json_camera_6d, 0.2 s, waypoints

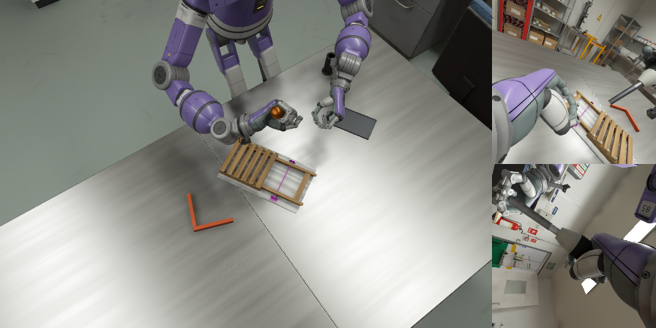R 148 -107 936, 82 41 -41, 43 -90 -4, 0, tips 36 65 102, 20 37 70, 6 35 70, -9 32 64. L 223 -132 1127, -77 57 28, -45 -81 37, 0, tips 18 -41 105, 19 -53 107, 7 -45 62, -11 -44 55. Base. Camera 1100, -3 -45 -89
{"right": {"position": [0.148, -0.107, 0.936], "rotation": [0.385, 0.143, 0.912, 0.432, -0.901, -0.041], "gripper": 0.000, "thumb": [0.036, 0.065, 0.102], "index": [0.020, 0.037, 0.070], "middle": [0.006, 0.035, 0.070], "ring": [-0.009, 0.032, 0.064]}, "left": {"position": [0.223, -0.132, 1.127], "rotation": [-0.440, -0.159, -0.884, -0.454, -0.810, 0.372], "gripper": 0.000, "thumb": [0.018, -0.041, 0.105], "index": [0.019, -0.053, 0.107], "middle": [0.007, -0.045, 0.062], "ring": [-0.011, -0.044, 0.055]}, "base": [0.000, 0.000, 0.000]}

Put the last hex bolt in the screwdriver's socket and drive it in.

{"right": {"position": [0.166, -0.117, 0.937], "rotation": [0.438, 0.121, 0.891, 0.395, -0.916, -0.070], "gripper": 0.000, "thumb": [0.034, 0.071, 0.098], "index": [0.022, 0.045, 0.055], "middle": [0.006, 0.045, 0.056], "ring": [-0.010, 0.044, 0.053]}, "left": {"position": [0.212, -0.125, 1.127], "rotation": [-0.393, -0.221, -0.893, -0.386, -0.841, 0.378], "gripper": 0.000, "thumb": [0.018, -0.044, 0.103], "index": [0.020, -0.048, 0.104], "middle": [0.007, -0.045, 0.062], "ring": [-0.010, -0.043, 0.056]}, "base": [0.000, 0.000, 0.000]}
